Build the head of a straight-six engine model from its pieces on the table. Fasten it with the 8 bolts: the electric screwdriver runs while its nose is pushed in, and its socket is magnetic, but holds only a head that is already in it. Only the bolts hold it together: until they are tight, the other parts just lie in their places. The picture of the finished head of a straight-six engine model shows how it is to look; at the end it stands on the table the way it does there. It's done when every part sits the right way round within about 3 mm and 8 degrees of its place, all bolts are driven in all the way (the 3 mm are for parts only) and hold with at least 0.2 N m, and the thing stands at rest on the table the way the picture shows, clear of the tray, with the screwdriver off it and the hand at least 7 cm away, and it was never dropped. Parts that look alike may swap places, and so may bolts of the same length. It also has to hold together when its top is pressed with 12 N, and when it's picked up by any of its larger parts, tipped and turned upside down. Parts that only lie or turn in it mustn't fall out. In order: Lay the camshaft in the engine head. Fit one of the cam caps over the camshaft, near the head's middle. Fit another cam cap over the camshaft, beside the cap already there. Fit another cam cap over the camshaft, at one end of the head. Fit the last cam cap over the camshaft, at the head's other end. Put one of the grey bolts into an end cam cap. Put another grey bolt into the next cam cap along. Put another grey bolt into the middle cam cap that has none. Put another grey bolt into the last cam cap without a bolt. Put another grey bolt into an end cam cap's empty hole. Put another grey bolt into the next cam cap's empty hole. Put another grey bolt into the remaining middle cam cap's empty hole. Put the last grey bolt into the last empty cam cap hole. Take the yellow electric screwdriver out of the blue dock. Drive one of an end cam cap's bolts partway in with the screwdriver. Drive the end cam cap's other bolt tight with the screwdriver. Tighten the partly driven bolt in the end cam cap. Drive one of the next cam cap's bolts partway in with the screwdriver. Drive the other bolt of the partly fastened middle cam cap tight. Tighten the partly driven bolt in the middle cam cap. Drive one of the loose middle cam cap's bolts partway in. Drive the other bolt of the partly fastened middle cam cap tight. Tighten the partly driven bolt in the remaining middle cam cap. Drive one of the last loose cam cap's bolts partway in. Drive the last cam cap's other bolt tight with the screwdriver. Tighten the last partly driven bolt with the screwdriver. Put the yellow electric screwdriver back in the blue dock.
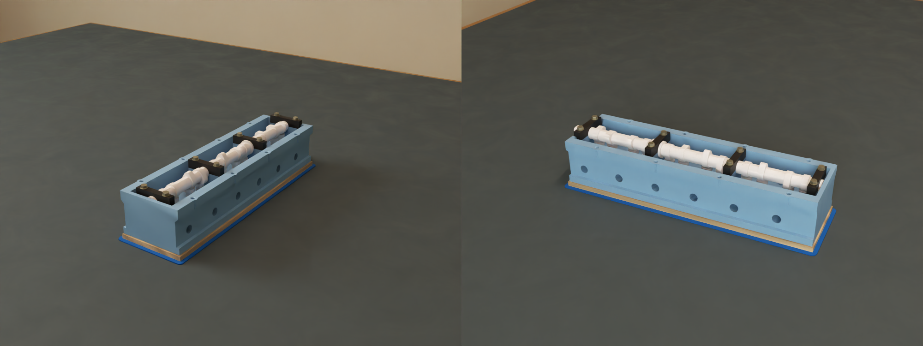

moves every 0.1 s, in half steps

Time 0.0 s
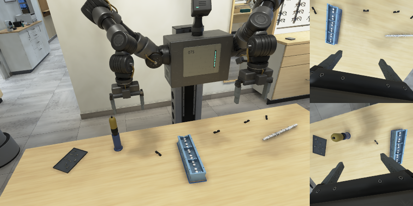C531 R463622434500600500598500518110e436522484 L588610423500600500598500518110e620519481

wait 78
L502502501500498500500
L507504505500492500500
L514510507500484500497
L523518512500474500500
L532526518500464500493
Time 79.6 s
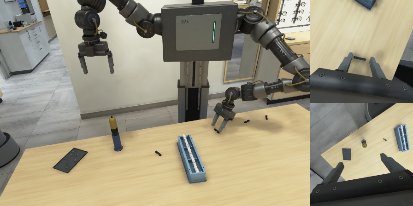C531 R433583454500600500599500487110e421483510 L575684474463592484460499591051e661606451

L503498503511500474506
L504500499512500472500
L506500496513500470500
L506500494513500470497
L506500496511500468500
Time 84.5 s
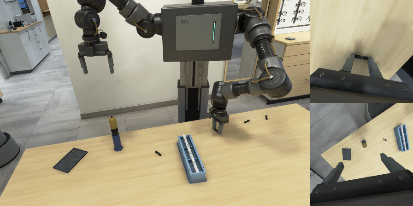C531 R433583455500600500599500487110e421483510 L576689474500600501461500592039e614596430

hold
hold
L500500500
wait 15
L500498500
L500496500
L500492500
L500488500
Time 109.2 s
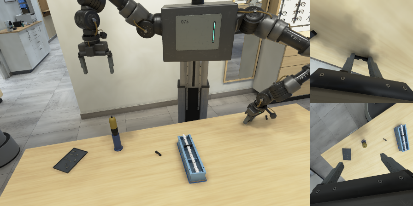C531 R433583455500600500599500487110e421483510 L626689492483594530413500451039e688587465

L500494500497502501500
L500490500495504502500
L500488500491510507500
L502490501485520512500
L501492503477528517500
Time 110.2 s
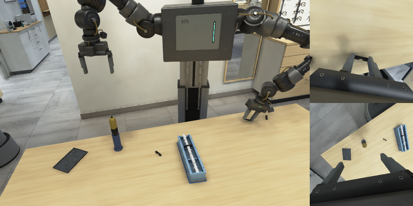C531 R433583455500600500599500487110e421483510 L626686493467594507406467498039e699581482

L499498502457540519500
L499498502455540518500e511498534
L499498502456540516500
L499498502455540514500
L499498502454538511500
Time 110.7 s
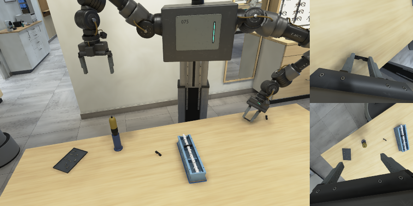C531 R433583455500600500599500487110e421483510 L626686494451586485421464550039e702580490

L499498502452536509500
L499498502451536508500
L499498504449534505500
L499500504454530505500
L497502501461526503500
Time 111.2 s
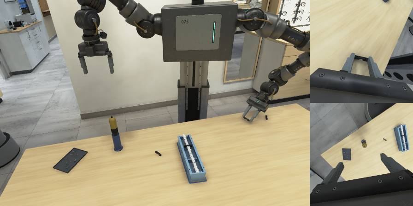C531 R433583455500600500599500487110e421483510 L626685494439572467443489581039e701586496

L498506499470520502500
L499508502480514502500
L501508503489508502500
L500508500
L498508499498500499500
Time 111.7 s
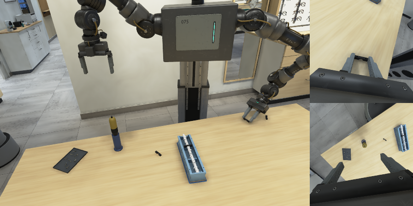C531 R433583455500600500599500487110e421483510 L626687494435567464451500587039e700590498

L500506500
hold
hold
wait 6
L500500500500500500514
L500500500500500500509
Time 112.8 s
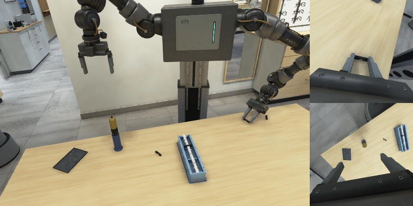C531 R433583455500600500599500487110e421483510 L626688494436567463451500587039e699591498

hold
hold
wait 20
L500498500
L500496500
L500494500501500498500
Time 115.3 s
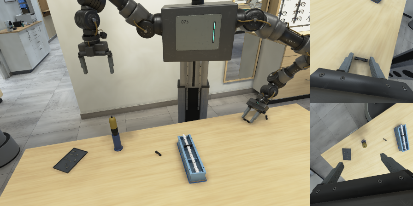C531 R433583455500600500599500487110e421483510 L626688494436567463451500587048e699591498

L500492500504500495505
L500490500508500488500
L498490499511500481500
L500492500514500473500
L502492501518500466500
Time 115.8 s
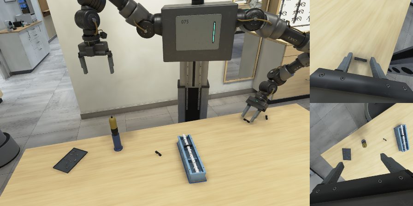C531 R433583455500600500599500487110e421483510 L626685494446578469450500587053e701586496

L501494503525500460500e500486470
L501496503527500454500
L499496502527502454500
L499496502528500457500
L500496500524500462500
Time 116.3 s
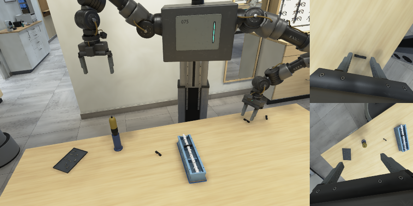C531 R433583455500600500599500487110e421483510 L626684495479597489451499587053e699586486

L499498502518500468500
L502500501513500475500e431524389
L504500499509500482500
L507502498507500487500
L506504500505500493500
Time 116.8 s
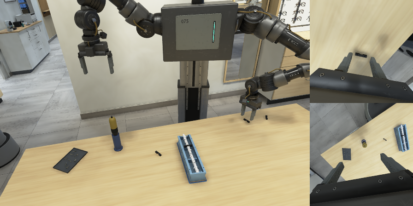C531 R433583454500600500599500487110e421482509 L626683495498600499451500587053e684591463

hold
hold
hold
hold
hold
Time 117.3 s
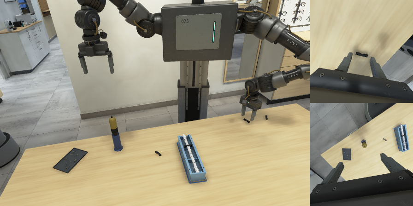C531 R433583455500600500599500487110e421482509 L626684495500600500451500587053e682591460

hold
hold
hold
hold
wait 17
L500502500e502508507
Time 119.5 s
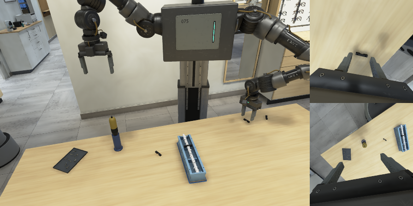C531 R433583455500600500599500487110e421482509 L626684495500600500451500587053e682591460

L500508500500502500500
L499514502e508512520
L500516500500502500500
L500518500498502499500
L500516500
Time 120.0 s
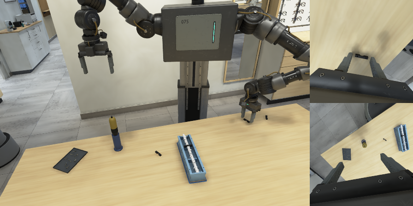C531 R433583455500600500599500487110e421483510 L626688495500600500452500588053e683594464

L500510500
L500504500
L500502500
hold
hold
hold
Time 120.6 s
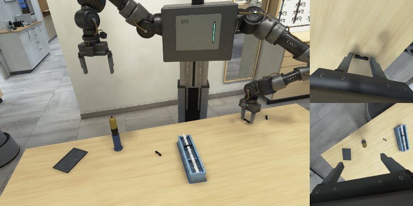C531 R433583455500600500599500487110e421483510 L626689495500600500452501588053e684595465

L500500500502500501460
L500500500502500501460
L500500500500500500460
hold
L500500500500500500461
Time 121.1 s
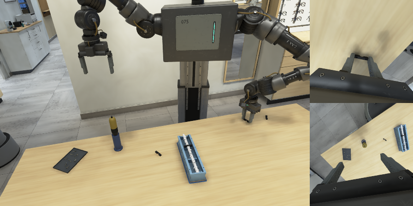C531 R433583455500600500599500487110e421483510 L626689495500600500452500588039e684595465

hold
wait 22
L498496499
L498494499
L500490500
L501486503
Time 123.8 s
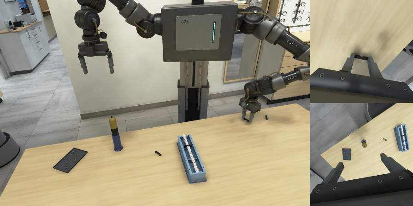C531 R433583454500600500599500487110e421483510 L626687495500600500452500588039e683594464

L494480498500498500500
L486478491500496500500
L474478478500492500500e441508439
L463480468501486498500e418514425
L449484457501482498500e381506399
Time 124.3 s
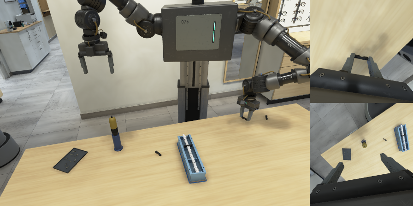C531 R433583454500600500599500487110e421483510 L620681490499600500445499584039e674595453

L438488448501478498500
L430488441501476498500
L425486435499474497500e377468423
L424488433499474497500
L424490433500472500500
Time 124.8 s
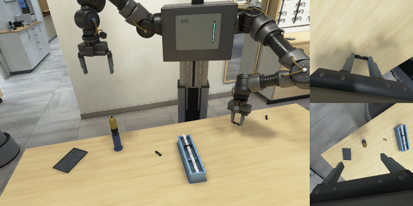C531 R433583454500600500599500487110e421482510 L601678474500600500428500570039e643589431

L426492434500472500500
L428492434500474500500
L427492436500474500500
L426490438499474502500e448472480
L426488438499474502500
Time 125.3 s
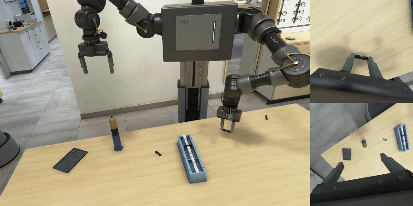C531 R433583454500600500599500487110e421483510 L582676457500600500413500550039e628582424

L429488437500474500500
L429486437500474500500
L426486438499474502500
L426486438499474502500
L427488436500474500500
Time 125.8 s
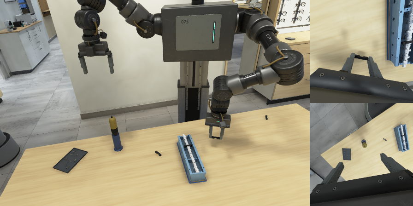C531 R433583454500600500599500487110e421483510 L563673440500600500404500528039e615577422

L427488436498474499500
L425488437498472499500
L424488439499474502500
L426490440499474502500
L431492444500476500500
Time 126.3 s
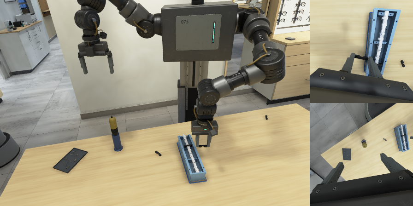C531 R433583454500600500599500487110e421483510 L543670424500600501400500504039e599574422

L436496448498478499500
L446500455497480501500
L459506466497484501500
L474514476500490500500
L486516485500494500500
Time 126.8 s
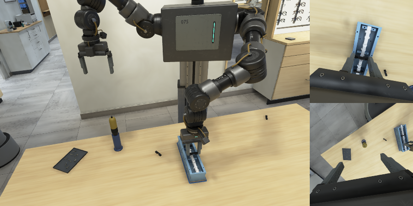C531 R433583455500600500599500487110e421483510 L532671415500600500400500490039e585575426

L494514494
L498510499
hold
L500502500
hold
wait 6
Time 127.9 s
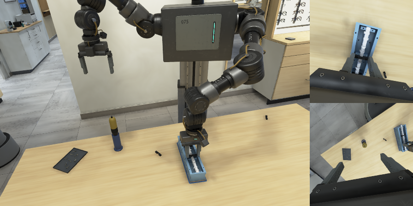C531 R433583454500600500599500487110e421483510 L531673414500600500401500489039e583577427

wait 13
L500502500
L500506500
L500508500
L500508500
L500508500
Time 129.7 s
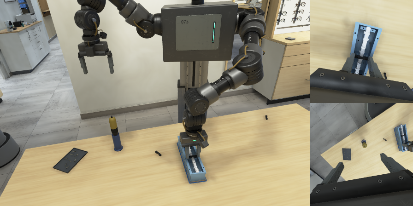C531 R433583454500600500599500487110e421483510 L531675414500600500401500489039e583577428

L500508500
L500506500
L500504500
L500504500
L500504500
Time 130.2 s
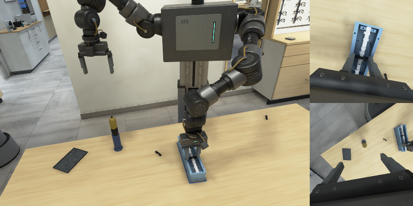C531 R433583454500600500599500487110e421483510 L531677414500600500401500489039e582579428

hold
L500502500
hold
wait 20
L500500500500500500515
L500500500500500500507
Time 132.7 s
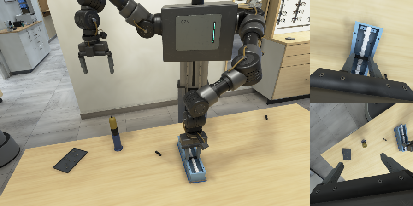C531 R433583455500600500599500487110e421483510 L531677414500600500401500489043e582579429

hold
hold
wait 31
L500498500
L500494500
L500490500
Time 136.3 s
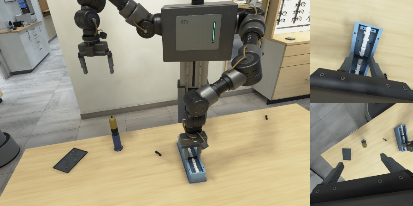C531 R433583454500600500599500487110e421483510 L531676414500600500401500489046e582578429

L502486501
L508482503
L517480506500498500500
L531484513500496500500
L544490520501492498500
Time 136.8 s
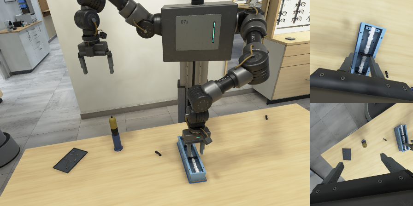C531 R433583455500600500599500487110e421483510 L535672416500600500401500487046e588576426

L560494528501490498500
L570498535501488498504
L577502540499486497500e575500486
L580504543499486497500e568492488
L583504546499486497500
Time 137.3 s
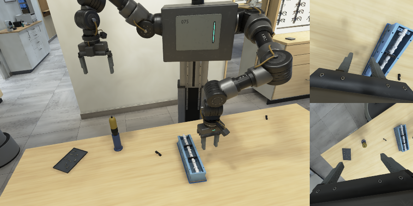C531 R433583454500600500599500487110e421483510 L553672424502600499403501477050e606576422

L585504549501484498500
L585504549501482498500
L583504548499484497500e559498500
L582504550499484496500
L580504549499482496500
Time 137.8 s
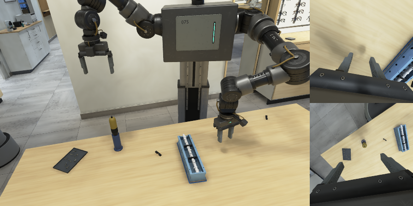C531 R433583454500600500599500487110e421483510 L576673438504600498408503461050e623577422

L580504549499482497500
L583504548499482497504
L582506550499482497500e559506514
L581508554499482497500
L580506556499482497500
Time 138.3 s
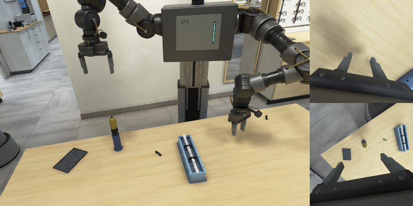C531 R433583454500600500599500487110e421483510 L596674450506600497415504447054e640580426

L583506555499482497500
L583506555497480497500
L580506556497480497500
L581506554497480497500
L581504554497480497500
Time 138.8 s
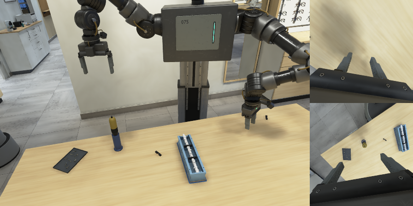C531 R433583454500600500599500487110e421483510 L617676465509600496426504433054e658584435

L576504554497480497500
L574504556497480497500
L576506556496480499500
L577508559496480499500
L577510563496478499500e619486631
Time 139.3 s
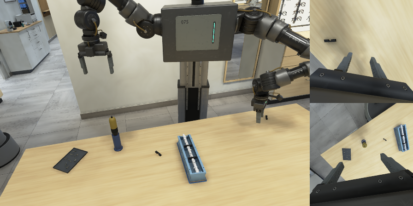C531 R433583454500600500599500487110e421483510 L637677479512599495440503420054e680585453

L573508564496478499500
L567508562496478499500
L558510557496480499500
L551512548494482498500
L542516536494484500500
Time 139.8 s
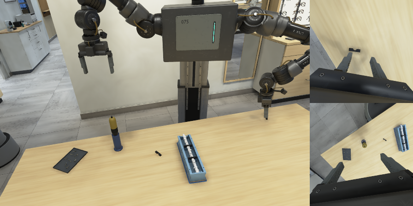C531 R433583455500600500599500487110e421483510 L655681497516599495458502409054e703576487

L529518525496488501500
L517518517497492501500
L507516509
L501512503
L497508501
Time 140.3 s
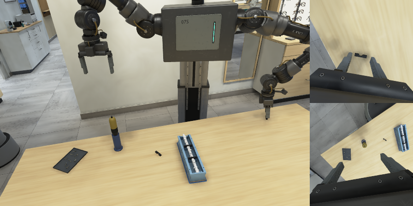C531 R433583454500600500599500487110e421483510 L659684500516599494462500407054e704576493

hold
hold
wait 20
L500502500
L498504499500498500500
L497510501
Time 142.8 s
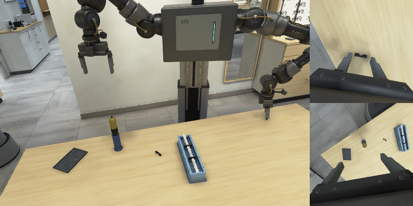C531 R433583455500600500599500487110e421483510 L658685500516599494463500407054e704577493

L497516503
L496518505
L497516503
L498514499
hold
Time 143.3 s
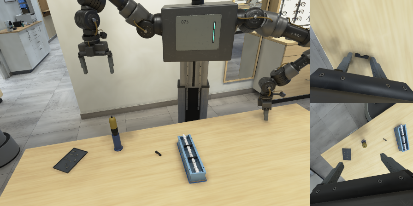C531 R433583455500600500599500487110e421483510 L658689501516599494463500407054e703580492

L500504500
hold
L500500500498498499460
L500500500500500500460
L499500502500500500460
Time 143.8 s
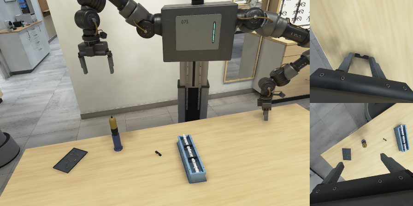C531 R433583455500600500599500487110e421483510 L658690501516599494463500407043e703581492

L500500500500500500460
L500500500500500500490
L500500500500500500490
L500500500500500500490
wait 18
L500498500
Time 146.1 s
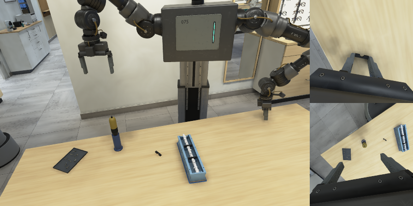C531 R433583455500600500599500487110e421483510 L658690501516599494463500407039e703581492

L500496500
L500492500499498504500
L502488501500494513500
L502488501498490523500
L503490499499486534500
